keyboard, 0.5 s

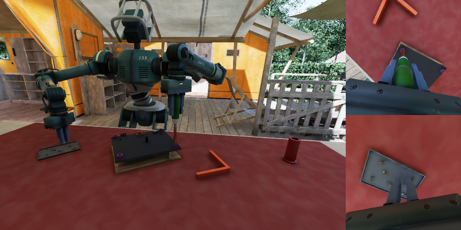R -489 333 659, 0 100 -1, 21 1 98, 13. L 14 167 583, -1 100 0, -78 -1 -62, 34. Base. Camera 370, 1 30 95, 100 -2 0

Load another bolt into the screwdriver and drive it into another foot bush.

L> f3 w1 x34
